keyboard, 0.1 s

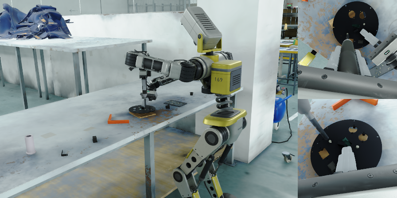R -55 606 1987, -41 57 -71, -87 0 50, 0. L -40 465 1922, 2 100 1, 14 -1 99, 31. Base. Camera 649, -1 27 96, 100 3 0

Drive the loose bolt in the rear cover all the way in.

L> f1 x31
